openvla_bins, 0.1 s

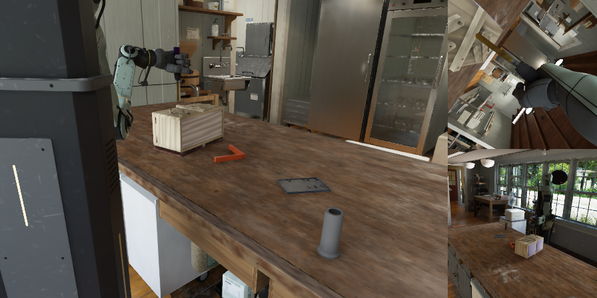R -123 -345 1235, 99 10 -10, 13 -28 95, 0, tips 44 76 123, 27 49 78, 8 48 78, -13 45 71. Base. Camera 425, 2 -95 -32

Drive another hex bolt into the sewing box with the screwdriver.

129 128 127 128 129 129 0 128 128 128 128 128 128 128 128 128 128 128 128 128 128 128
